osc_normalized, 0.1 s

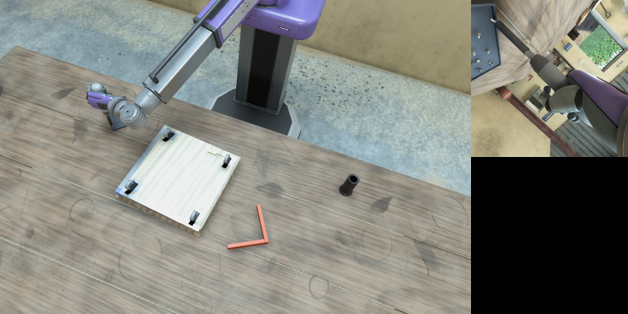R 605 -424 161, -82 -56 -4, 56 -81 -17, 0, tips 35 64 102, 19 32 74, 6 29 74, -8 26 69, -20 27 71. Base. Camera 1275 283 1107, -51 -14 -85, -35 94 5

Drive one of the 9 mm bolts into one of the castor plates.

[0.011, -0.013, 0.000, 0.002, -0.004, 0.070, 1.00, 0.000, 0.000, 0.000, 0.000, 0.000, 0.000, 0.000, 0.000, 0.000, 0.000, 0.000, 0.000, 0.000, 0.000, 0.000, 0.000, 0.000, 0.000]
